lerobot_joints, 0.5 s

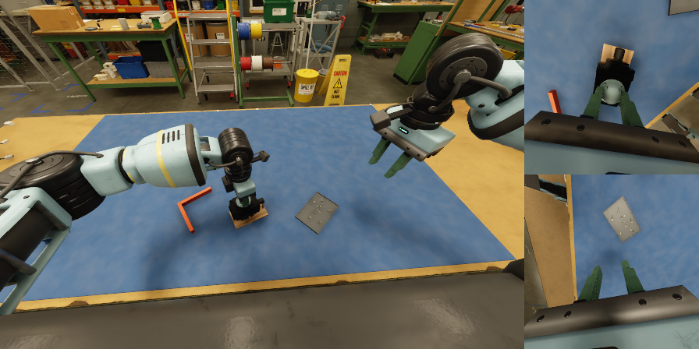R joints 113 62 -75 116 -84 103 -56, 434 -308 1041, 0 0 -100, 94 35 0, 36. L joints 101 18 -90 94 -102 87 8, 475 34 873, 1 0 -100, -93 -37 -1, 31. Torso joints 436. Base. Head -4 50. Camera 175 -5 1342, 64 -5 -77, -7 -100 0
{"right_j1.pos": 112.9, "right_j2.pos": 62.2, "right_j3.pos": -75.1, "right_j4.pos": 115.9, "right_j5.pos": -83.8, "right_j6.pos": 103.2, "right_j7.pos": -56.2, "right_grip.pos": 33, "left_j1.pos": 101.1, "left_j2.pos": 17.8, "left_j3.pos": -89.7, "left_j4.pos": 94.0, "left_j5.pos": -102.4, "left_j6.pos": 87.3, "left_j7.pos": 8.0, "left_grip.pos": 28, "t1.pos": 435.6, "forward.pos": 0.0, "left.pos": 0.0, "turn_left.pos": 0.0, "pan.pos": -4.1, "tilt.pos": 49.9}

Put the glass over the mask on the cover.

{"right_j1.pos": 112.9, "right_j2.pos": 62.2, "right_j3.pos": -75.1, "right_j4.pos": 115.9, "right_j5.pos": -83.8, "right_j6.pos": 103.2, "right_j7.pos": -56.2, "right_grip.pos": 33, "left_j1.pos": 100.9, "left_j2.pos": 17.7, "left_j3.pos": -89.8, "left_j4.pos": 93.9, "left_j5.pos": -102.6, "left_j6.pos": 87.1, "left_j7.pos": 8.0, "left_grip.pos": 0, "t1.pos": 435.6, "forward.pos": 0.1, "left.pos": -0.2, "turn_left.pos": 0.0, "pan.pos": -4.1, "tilt.pos": 50.0}
